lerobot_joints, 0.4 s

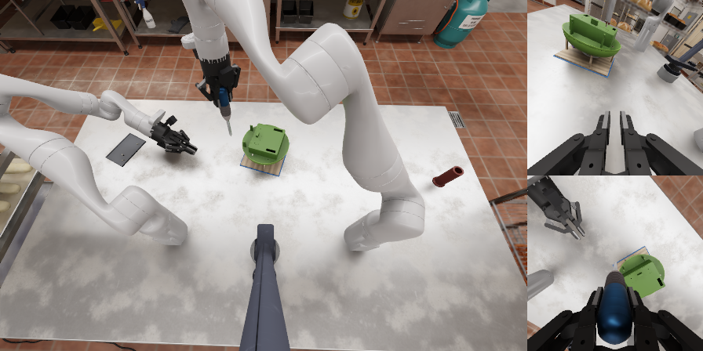R joints 71 42 45 49 -29 98 3, 395 138 328, -1 1 -100, 67 -74 -1, 34. L joints -57 69 -43 100 -6 68 110, 374 309 77, -29 -85 -44, -92 13 36, 14. Camera -98 2 805, 44 1 -90, 3 -100 0
{"right_j1.pos": 71.4, "right_j2.pos": 41.7, "right_j3.pos": 45.3, "right_j4.pos": 49.0, "right_j5.pos": -29.2, "right_j6.pos": 97.8, "right_j7.pos": 3.2, "right_grip.pos": 39, "left_j1.pos": -57.3, "left_j2.pos": 69.2, "left_j3.pos": -42.6, "left_j4.pos": 99.9, "left_j5.pos": -6.0, "left_j6.pos": 67.5, "left_j7.pos": 109.6, "left_grip.pos": 16}

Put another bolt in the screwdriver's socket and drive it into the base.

{"right_j1.pos": 64.3, "right_j2.pos": 37.9, "right_j3.pos": 43.0, "right_j4.pos": 54.2, "right_j5.pos": -25.4, "right_j6.pos": 95.7, "right_j7.pos": 21.0, "right_grip.pos": 0, "left_j1.pos": -53.8, "left_j2.pos": 56.0, "left_j3.pos": -31.5, "left_j4.pos": 101.9, "left_j5.pos": -8.8, "left_j6.pos": 65.8, "left_j7.pos": 86.8, "left_grip.pos": 16}
